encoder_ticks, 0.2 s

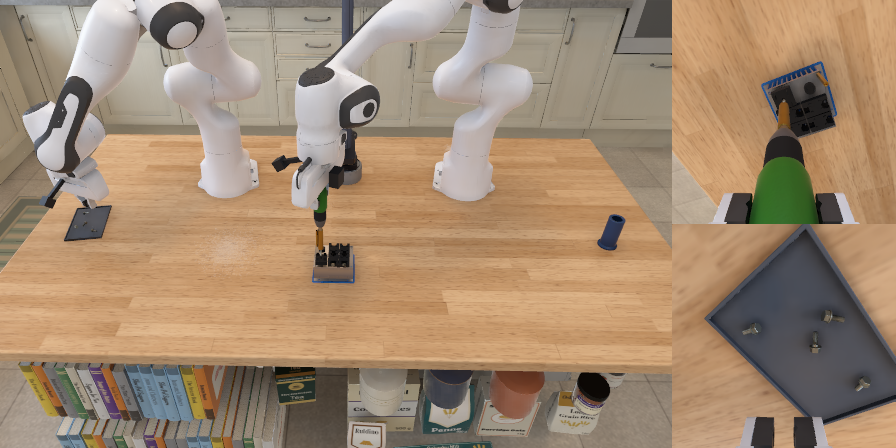R joints 11 30 -64 148 55 42 109, 258 -698 69, 0 17 -99, -49 -86 -15, 11. L joints 12 13 36 121 -10 49 -57, 450 -56 228, 0 0 -100, -93 36 0, 35. Camera 1416 6 894, -79 -2 -61, -2 100 0
2177,2388,1316,3727,2670,2521,3289,11,2182,2199,2459,3422,1932,2604,1395,35

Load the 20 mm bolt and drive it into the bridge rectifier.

2134,2425,1348,3740,2780,2437,3295,11,2182,2198,2459,3421,1932,2606,1395,0
